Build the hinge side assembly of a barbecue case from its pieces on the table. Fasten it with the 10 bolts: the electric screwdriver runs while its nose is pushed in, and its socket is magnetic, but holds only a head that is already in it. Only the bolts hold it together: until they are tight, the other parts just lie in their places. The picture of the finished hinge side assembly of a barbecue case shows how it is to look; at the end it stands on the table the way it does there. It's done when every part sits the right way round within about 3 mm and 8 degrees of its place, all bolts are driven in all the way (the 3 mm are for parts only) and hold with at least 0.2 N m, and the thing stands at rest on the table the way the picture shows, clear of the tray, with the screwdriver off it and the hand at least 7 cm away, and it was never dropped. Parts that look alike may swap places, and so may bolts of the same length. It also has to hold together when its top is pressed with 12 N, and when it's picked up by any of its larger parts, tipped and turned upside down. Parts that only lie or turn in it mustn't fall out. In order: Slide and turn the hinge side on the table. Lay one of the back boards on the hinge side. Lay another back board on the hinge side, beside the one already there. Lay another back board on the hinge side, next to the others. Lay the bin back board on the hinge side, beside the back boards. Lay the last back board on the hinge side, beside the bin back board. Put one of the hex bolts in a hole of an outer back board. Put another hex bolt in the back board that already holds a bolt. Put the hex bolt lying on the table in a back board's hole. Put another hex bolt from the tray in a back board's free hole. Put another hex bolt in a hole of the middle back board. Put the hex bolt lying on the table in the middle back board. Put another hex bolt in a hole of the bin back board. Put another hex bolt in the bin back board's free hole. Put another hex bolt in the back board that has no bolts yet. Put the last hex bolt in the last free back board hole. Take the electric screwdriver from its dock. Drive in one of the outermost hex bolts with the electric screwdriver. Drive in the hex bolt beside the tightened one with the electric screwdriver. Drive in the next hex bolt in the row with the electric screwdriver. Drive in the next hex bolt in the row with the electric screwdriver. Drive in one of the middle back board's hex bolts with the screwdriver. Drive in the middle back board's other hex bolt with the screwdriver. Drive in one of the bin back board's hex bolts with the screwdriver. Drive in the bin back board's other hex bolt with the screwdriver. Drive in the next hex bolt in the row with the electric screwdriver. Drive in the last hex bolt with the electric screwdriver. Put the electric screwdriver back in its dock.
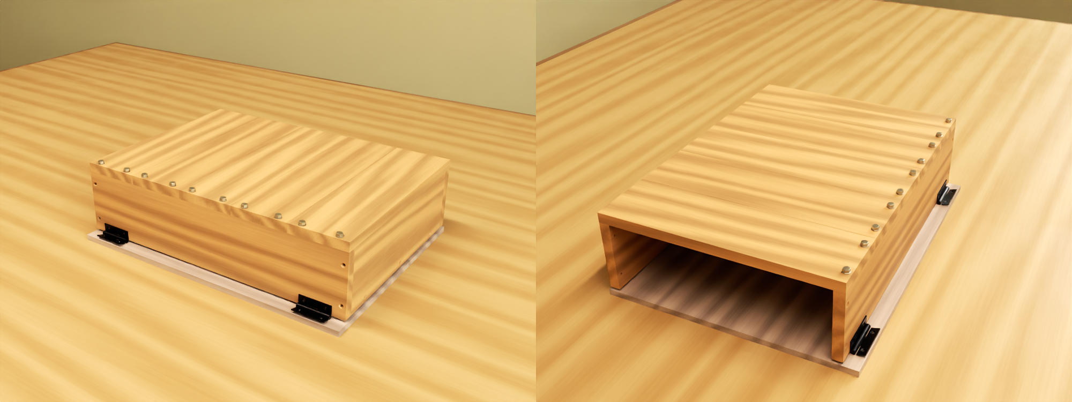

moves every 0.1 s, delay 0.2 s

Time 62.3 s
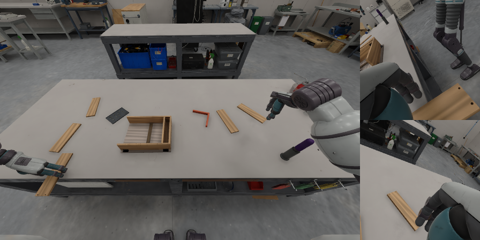C551 R617614359502600505546495588043t521527653i530589655m505590654e651601235 L327666292500600500400500499086t522496653i530390654m506389654e333573199 E500550

L498500484t500500501i500498500
Lt500498500
hold
hold
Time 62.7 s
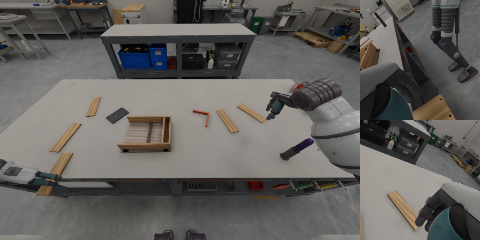C550 R617614359502600505546495588043t521527653i530589655m505590654e651601235 L327665285501600501400501499090t522497654i530388654m506388654e335575192 E500550

hold
hold
hold
hold
